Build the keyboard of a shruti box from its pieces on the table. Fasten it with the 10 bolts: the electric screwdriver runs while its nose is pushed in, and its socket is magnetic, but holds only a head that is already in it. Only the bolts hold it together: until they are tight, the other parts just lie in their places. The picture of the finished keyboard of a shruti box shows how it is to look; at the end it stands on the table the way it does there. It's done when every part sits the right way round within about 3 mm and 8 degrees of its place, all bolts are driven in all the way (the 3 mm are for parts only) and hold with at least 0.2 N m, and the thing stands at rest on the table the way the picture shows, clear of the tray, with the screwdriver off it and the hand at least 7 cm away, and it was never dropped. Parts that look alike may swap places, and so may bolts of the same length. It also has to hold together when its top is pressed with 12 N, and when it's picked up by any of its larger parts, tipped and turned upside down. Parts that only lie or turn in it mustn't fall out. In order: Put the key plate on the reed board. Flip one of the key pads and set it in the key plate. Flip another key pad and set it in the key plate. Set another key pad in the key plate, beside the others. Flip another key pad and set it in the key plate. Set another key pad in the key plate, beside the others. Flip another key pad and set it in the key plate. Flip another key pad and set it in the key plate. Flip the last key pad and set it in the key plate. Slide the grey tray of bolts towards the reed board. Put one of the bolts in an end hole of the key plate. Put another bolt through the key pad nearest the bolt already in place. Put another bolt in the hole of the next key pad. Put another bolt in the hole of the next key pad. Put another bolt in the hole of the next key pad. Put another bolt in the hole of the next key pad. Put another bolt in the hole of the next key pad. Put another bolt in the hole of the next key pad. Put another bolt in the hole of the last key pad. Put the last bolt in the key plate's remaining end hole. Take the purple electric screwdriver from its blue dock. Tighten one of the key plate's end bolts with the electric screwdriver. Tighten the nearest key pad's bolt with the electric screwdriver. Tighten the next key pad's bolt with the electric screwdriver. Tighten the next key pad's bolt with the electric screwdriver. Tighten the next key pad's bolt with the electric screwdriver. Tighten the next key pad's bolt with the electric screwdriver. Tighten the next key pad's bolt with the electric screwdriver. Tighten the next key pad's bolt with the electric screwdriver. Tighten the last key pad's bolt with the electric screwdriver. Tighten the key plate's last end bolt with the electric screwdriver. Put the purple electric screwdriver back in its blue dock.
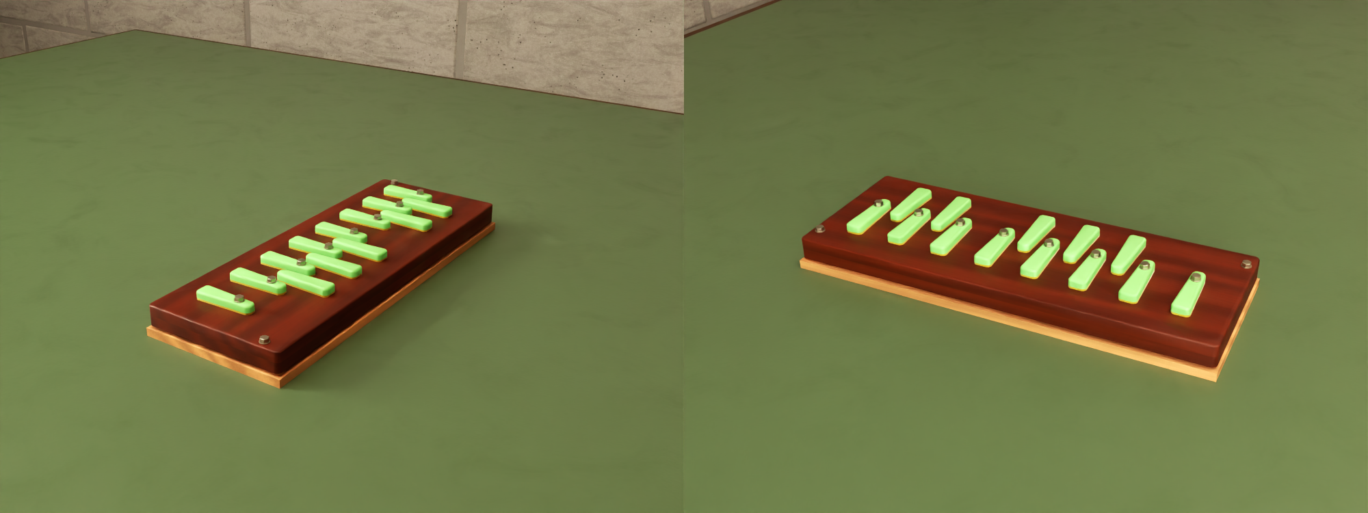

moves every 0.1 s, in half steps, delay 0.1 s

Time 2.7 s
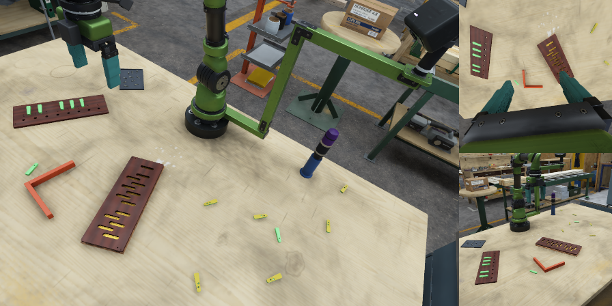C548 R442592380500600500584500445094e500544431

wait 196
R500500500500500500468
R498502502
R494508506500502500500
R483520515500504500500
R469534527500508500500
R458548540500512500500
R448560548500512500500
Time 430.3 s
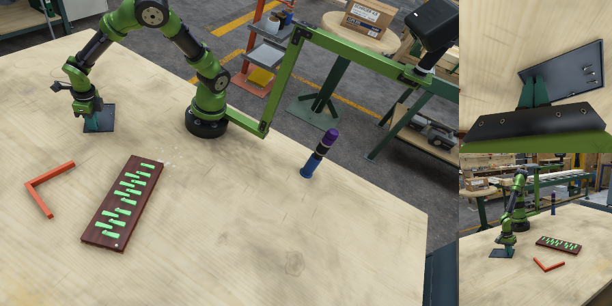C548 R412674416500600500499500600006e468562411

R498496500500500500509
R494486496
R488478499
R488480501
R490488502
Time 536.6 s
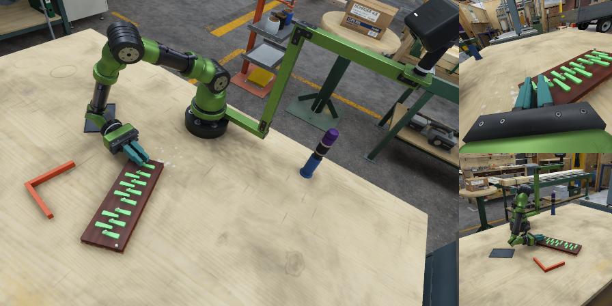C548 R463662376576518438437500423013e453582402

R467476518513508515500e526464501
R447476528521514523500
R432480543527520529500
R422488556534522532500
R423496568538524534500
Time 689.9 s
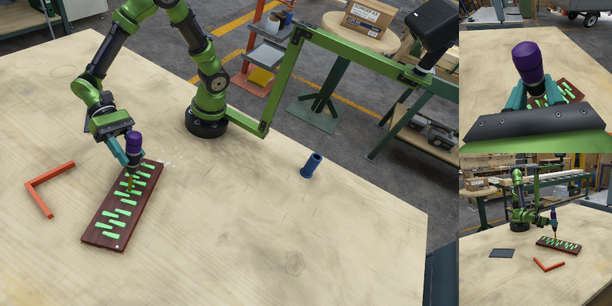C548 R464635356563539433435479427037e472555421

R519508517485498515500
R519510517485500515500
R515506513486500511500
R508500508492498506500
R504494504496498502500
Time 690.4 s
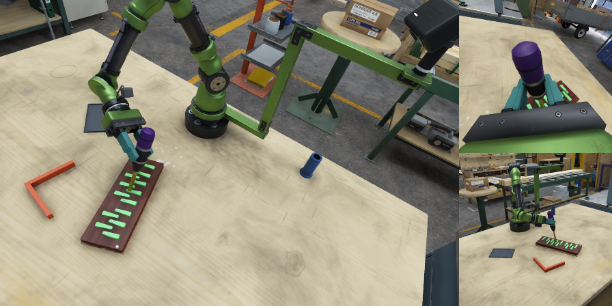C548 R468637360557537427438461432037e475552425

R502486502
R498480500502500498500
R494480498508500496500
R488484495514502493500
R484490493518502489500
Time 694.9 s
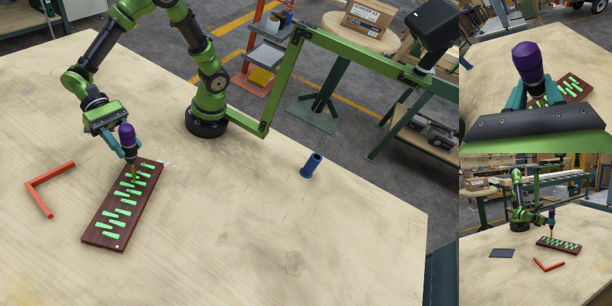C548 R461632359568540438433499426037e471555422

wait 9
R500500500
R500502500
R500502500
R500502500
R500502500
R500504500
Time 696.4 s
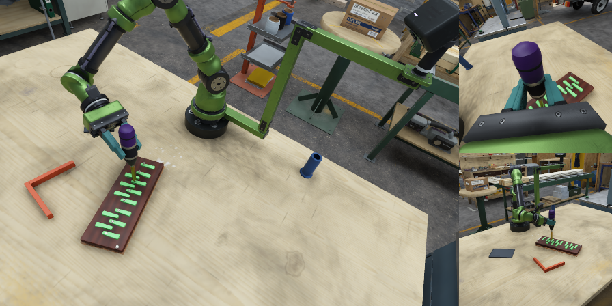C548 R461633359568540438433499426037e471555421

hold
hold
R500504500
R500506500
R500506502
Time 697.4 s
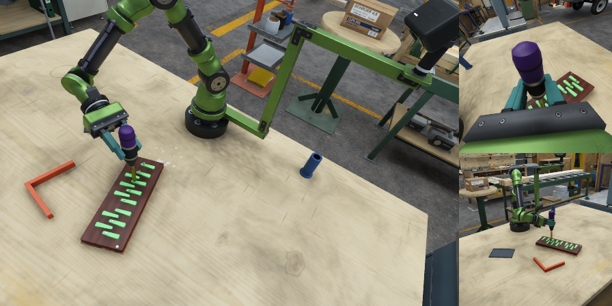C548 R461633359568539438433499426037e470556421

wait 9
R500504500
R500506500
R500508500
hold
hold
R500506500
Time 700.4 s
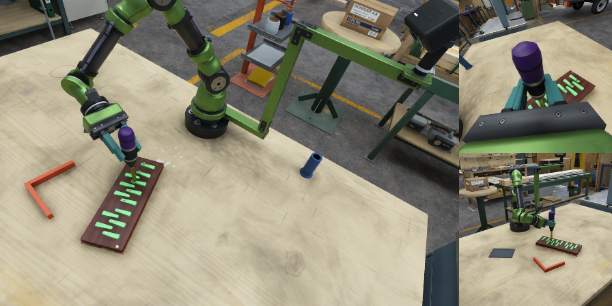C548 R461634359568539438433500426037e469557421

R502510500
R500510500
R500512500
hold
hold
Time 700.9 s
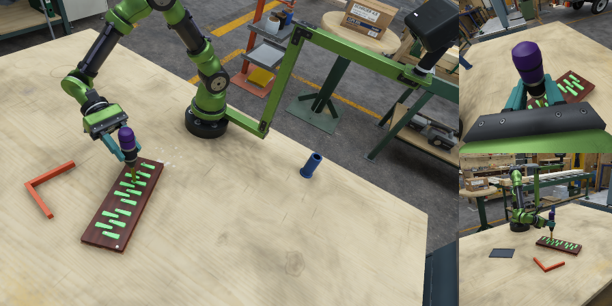C548 R461635359568539438433500426037e469557421

hold
hold
hold
hold
hold
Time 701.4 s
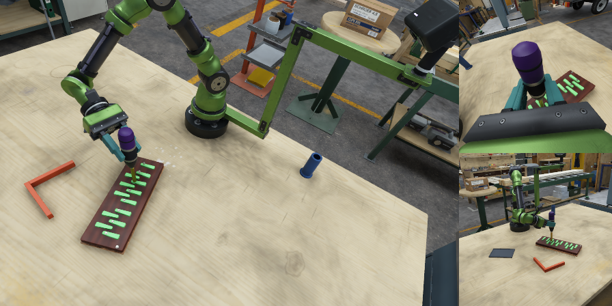C548 R461635359568539438433500426037e469557421

hold
hold
hold
hold
R502510500
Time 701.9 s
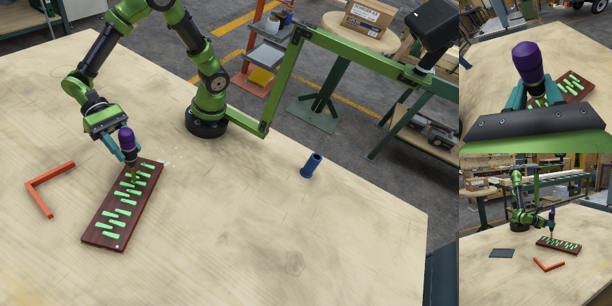C548 R461635359568539438433500426037e469557421

hold
hold
hold
R502510500
hold
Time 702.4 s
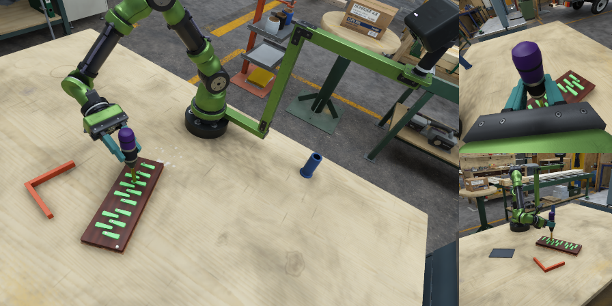C548 R461635359568539438433500426037e469557421

R502512500
hold
hold
R502510500
hold
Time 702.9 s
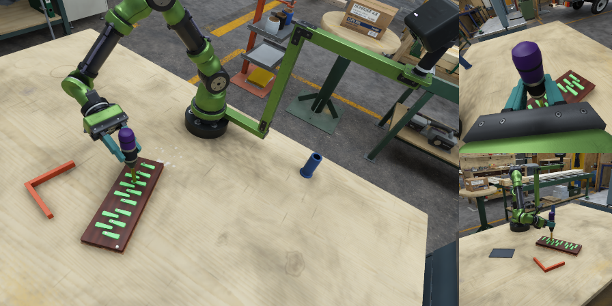C548 R461635359568539438433500426037e469557421

hold
R500510500
hold
hold
R502510500
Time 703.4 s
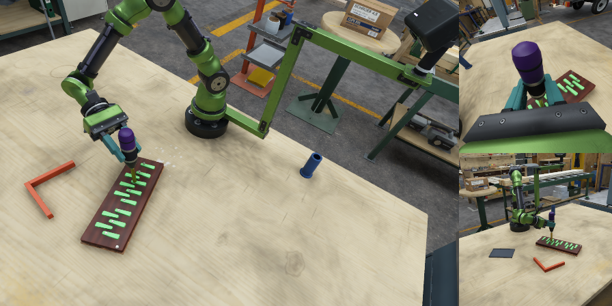C548 R461635359569539439434500425037e468557420

hold
Re503502488
hold
hold
hold
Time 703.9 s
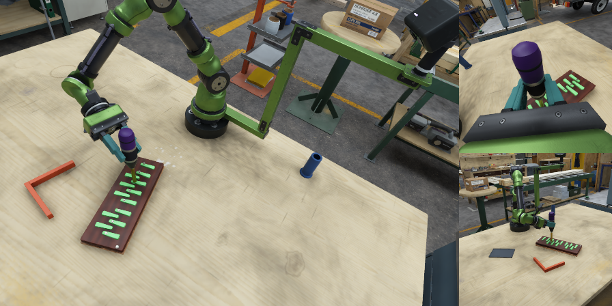C548 R461635359568539438433500426037e469557419

hold
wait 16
R502508500
R502504502
R504500504498500504500
R508500506496500506500
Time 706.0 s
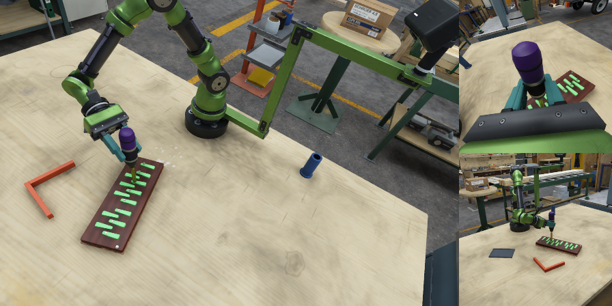C548 R461635359568539438433499426037e470557419

R510504510492500510500
R513504513488500511500
R513506515489500513500
R513506515489500513500
R513506515487498513500
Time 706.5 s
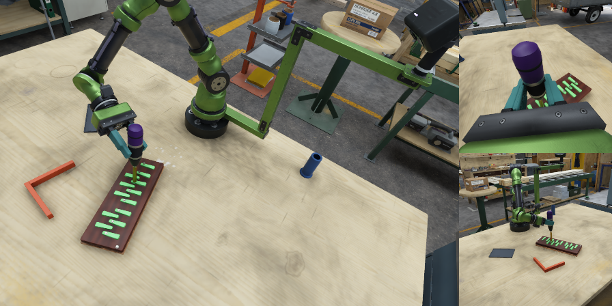C548 R464635363564539433433484427037e473554423

R515506517487498515500
R517506517487500515500
R517508517485500515500
R517510517485498515500
R515506513489498513500
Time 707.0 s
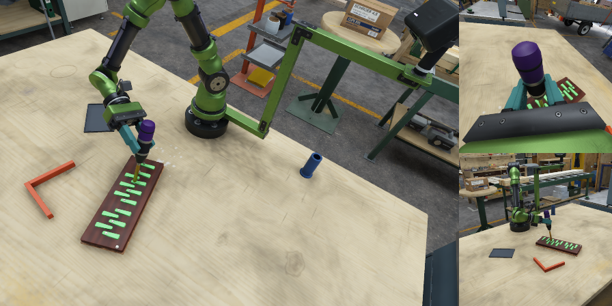C548 R468636367559537428437465431037e476552427

R508502508492500508500
R504494504
R500486502
R496480500504500498500
R492480496510500496500
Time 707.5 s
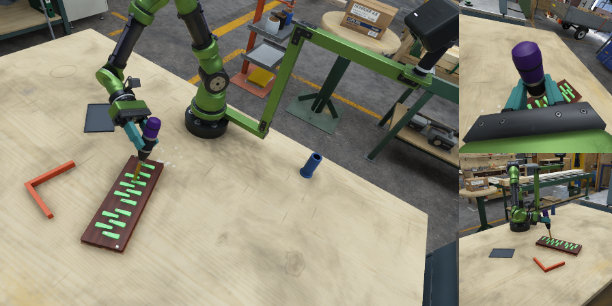C548 R470635369557537427438461432037e478550428

R488486495514500493500
R484492493518502489500
R482494493519502485500
R482494493517502485500
R482494491515502485500
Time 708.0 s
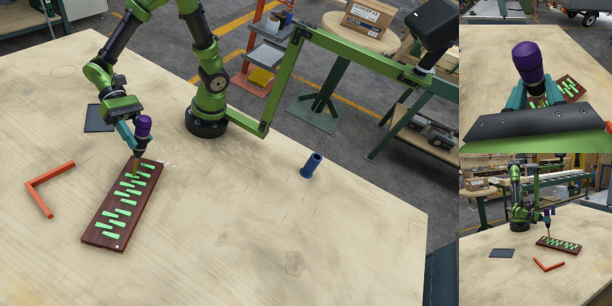C548 R466632367561543433435478427037e479550427

R482494491515500483500
R482494491513500481500
R484494491509500484500
R490494492505500488500
R496496496
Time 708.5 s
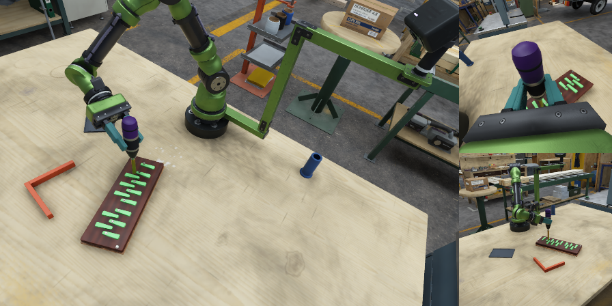C548 R461631364567541438433499426037e473554423

R498498500500500498500
R498498500
hold
hold
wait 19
R502498504
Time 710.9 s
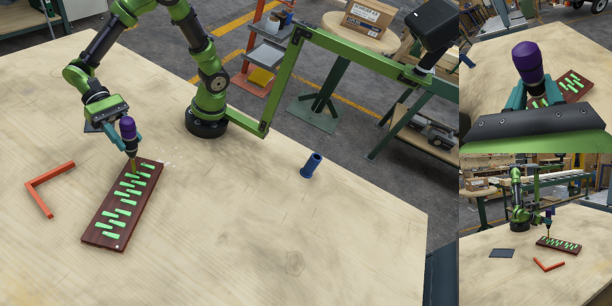C548 R460631364568540438433499426037e473554423

R506500508
R511500512
R511500514
R508502510
R504502506
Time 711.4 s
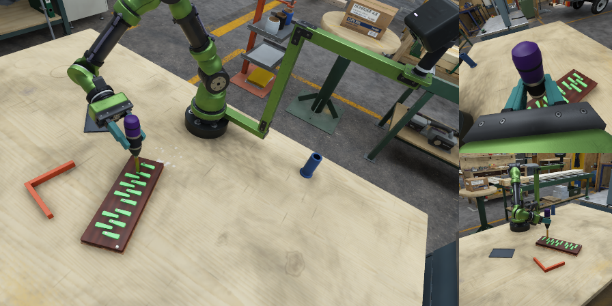C548 R463631367568540438433499426037e474553424

R502502504
hold
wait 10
R500500500
R500502498
R500502498
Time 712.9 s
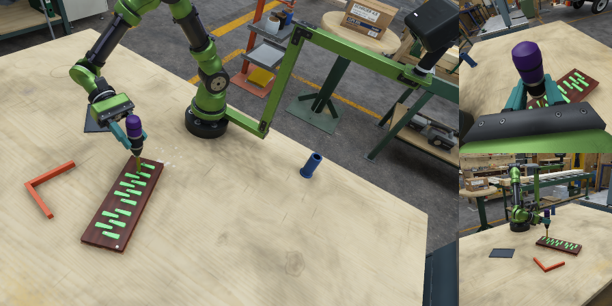C548 R463632367568540438433499426037e474553424

R498502500
R498504500
R500504500
hold
R500506500
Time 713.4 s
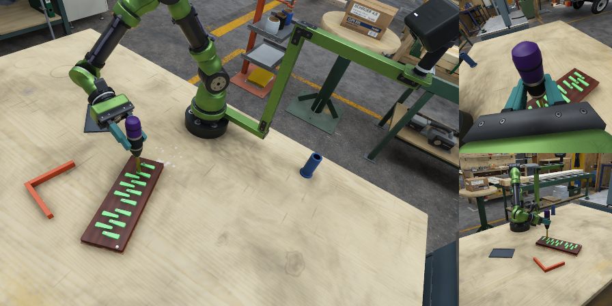C548 R463633367568540438433499426037e473553424

hold
R500506502
R500506502500500500500
hold
hold
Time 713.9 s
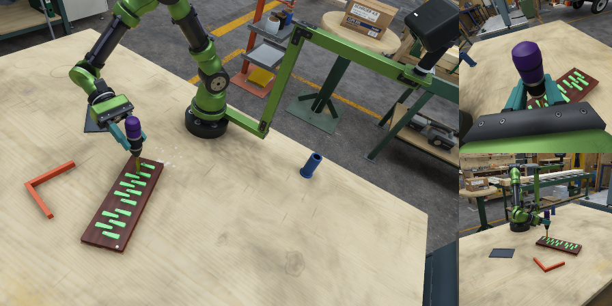C548 R463633367568540438433500426037e473554424

hold
hold
hold
hold
hold
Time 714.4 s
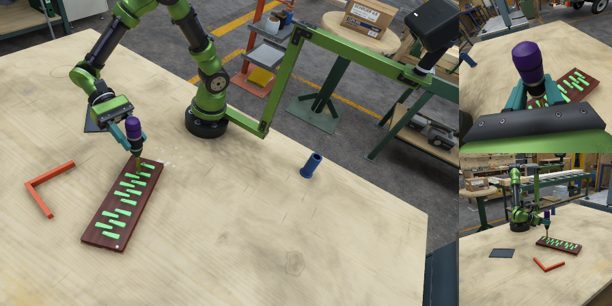C548 R463633367568539438433500426037e472554424

hold
hold
hold
hold
hold
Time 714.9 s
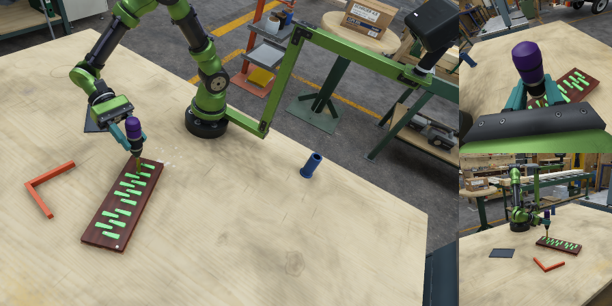C548 R463633367568539438433500426037e472554424

hold
R500504500
R500506500
R500508500
hold
hold
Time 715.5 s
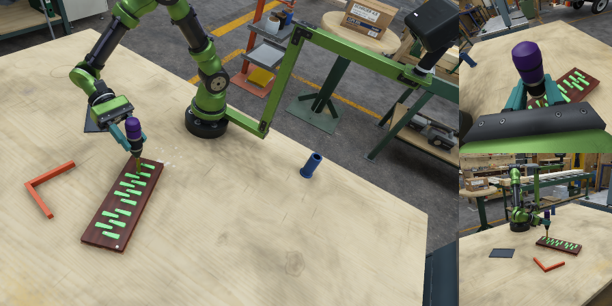C548 R463634367568539438433500426037e472554424

hold
R500506500
R500508500
hold
hold
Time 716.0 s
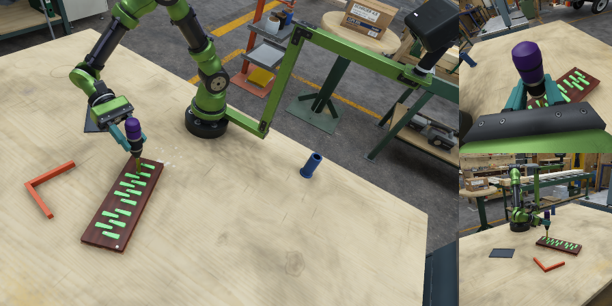C548 R463634367568539438433500426037e472554423

R502506500
hold
R500508500
hold
hold
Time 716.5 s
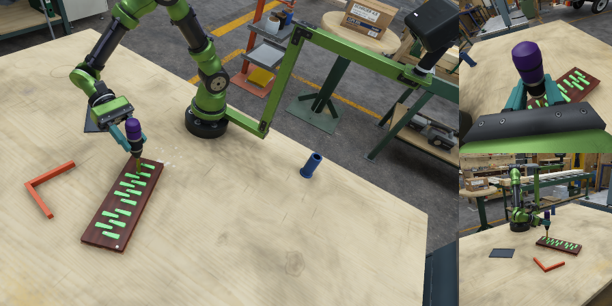C548 R463634367568539438433500426037e472554423

hold
hold
hold
hold
hold
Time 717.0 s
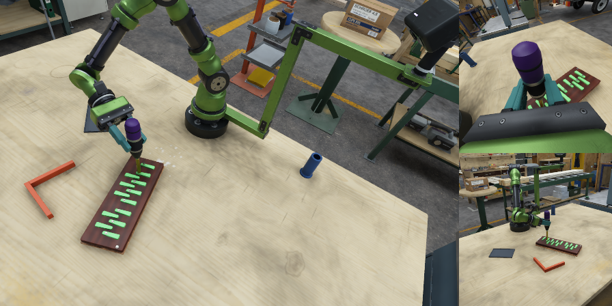C548 R463634367568539438433500426037e472555423

hold
R502508500
R502510500
hold
hold
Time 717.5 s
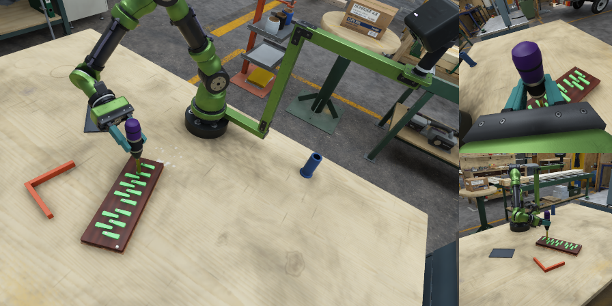C548 R463635367568539438433500426037e472555423

R502510502
hold
R502510500
R502512500
hold
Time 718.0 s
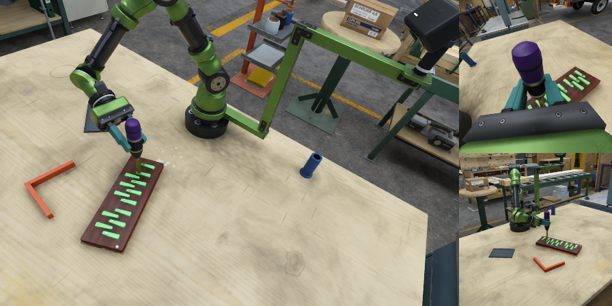C548 R463635367568539438433500426037e471555423

hold
R502510500
hold
hold
hold
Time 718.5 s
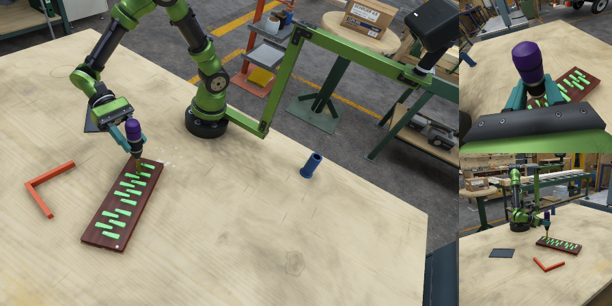C548 R463635367568539438433500426037e471555423

hold
R502510500
hold
hold
hold
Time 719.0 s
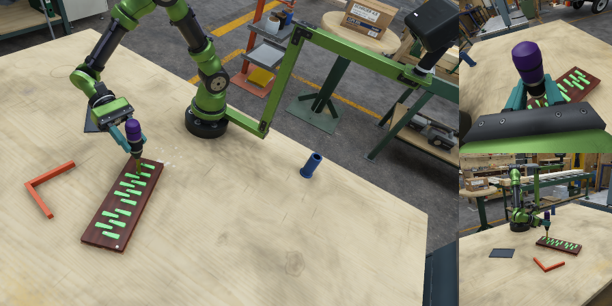C548 R463635367568539438433500426037e471555423

R502510500
hold
hold
hold
R502510500
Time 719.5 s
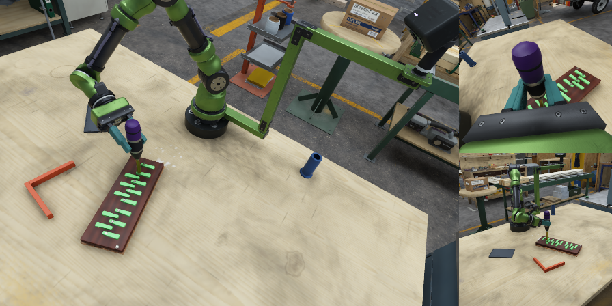C548 R463635367568539438433500426037e471555423

hold
hold
R502512500
hold
hold
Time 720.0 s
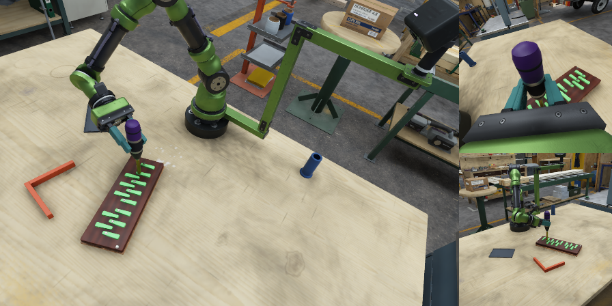C548 R463635367568539438433500426037e471555423

hold
hold
hold
hold
hold
hold
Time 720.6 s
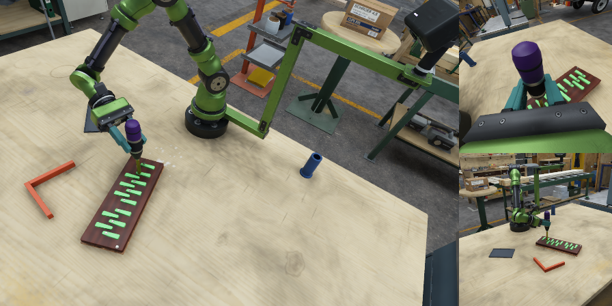C548 R463635367568539438433500426037e471555423

hold
hold
hold
hold
hold
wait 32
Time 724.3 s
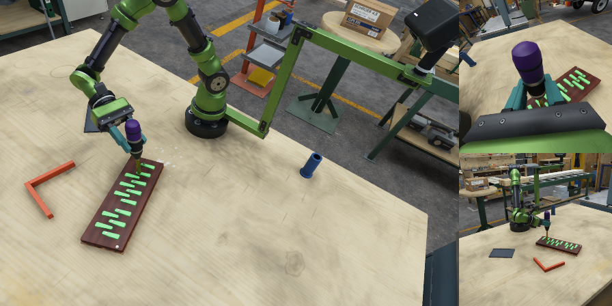C548 R463635367568539438433500426037e471555423

hold
hold
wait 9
R502510502
hold
R502506502
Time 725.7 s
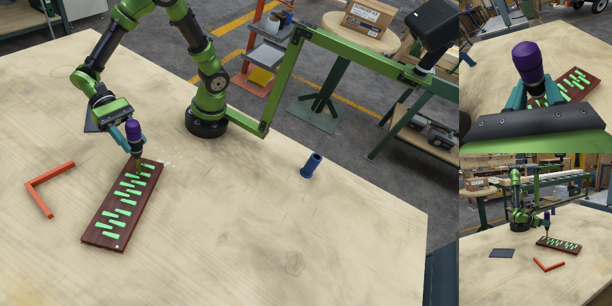C548 R463635367568539438433500426037e471555423

R504504502498500504500
R508502506496500506500
R510502510492498508500
R513504513488498511500
R515506515489500513500
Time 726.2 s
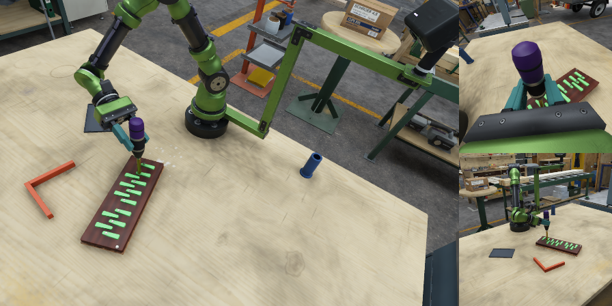C548 R464635369566539437433493426037e473554424

R515506515489500513500
R515506515487500513500
R517508515487500513500
R517508517487498515500
R519508517485498515500
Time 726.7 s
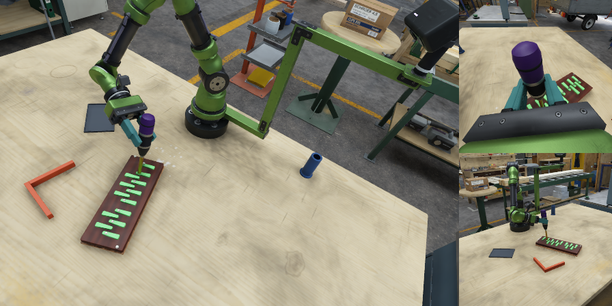C548 R468636373561538431435475428037e476551428

R517510517485500515500
R513506513488498511500
R506502508494498506500
R504494504
R502488502
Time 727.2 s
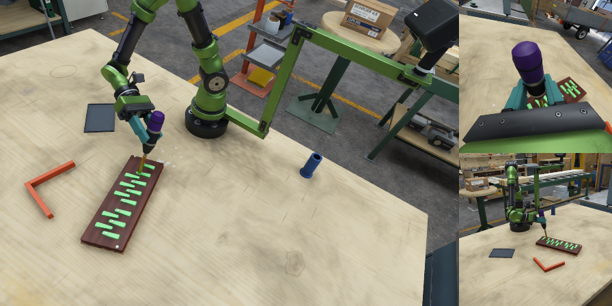C548 R471636376558537427439461431037e478550431

R498484500502500498500
R492482498508500496500
R488486495514502493500
R484490493518502489500
R482494491519502487500
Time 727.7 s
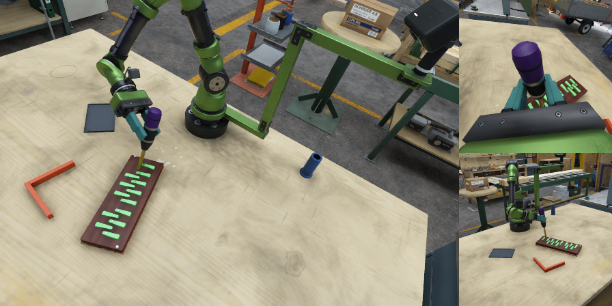C548 R469633376559541431436472428037e481549430

R482494491517502485500
R484494493515500483500
R484494493515500483500
R484494491513500483500
R482494491509500484500
